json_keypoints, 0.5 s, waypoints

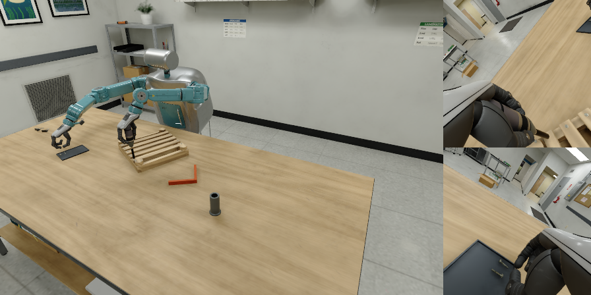R 799 -279 28, 19 12 -97, 95 -28 15, 0, tips 17 37 106, 18 57 108, 6 43 74. L 713 202 165, -8 3 -100, -96 26 8, 25, tips 18 -27 123, 23 -67 124, 6 -67 124. Base. Camera 1487 1180 761, -75 -45 -49, -50 87 -2
{"right": {"points": [775.9, -292.7, 144.8, 789.3, -276.1, 26.3, 808.3, -281.7, 29.4], "thumb": [17.3, 37.2, 106.4], "index": [18.5, 57.3, 108.3], "middle": [6.4, 43.0, 73.7]}, "left": {"points": [721.9, 198.5, 284.7, 691.0, 207.6, 166.9, 734.3, 195.9, 163.3], "thumb": [18.5, -27.0, 123.5], "index": [23.5, -66.9, 124.4], "middle": [5.8, -67.2, 123.5]}, "base": [0.0, 0.0, 0.000]}

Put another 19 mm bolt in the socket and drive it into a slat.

{"right": {"points": [776.4, -292.5, 144.7, 789.7, -275.9, 26.2, 808.7, -281.5, 29.2], "thumb": [17.3, 37.5, 105.9], "middle": [6.3, 43.5, 73.6]}, "left": {"points": [722.4, 198.4, 278.6, 698.2, 205.6, 160.4, 727.1, 197.8, 157.8], "thumb": [20.2, -59.0, 110.4], "index": [21.1, -51.1, 119.4], "middle": [5.4, -53.1, 117.8]}}
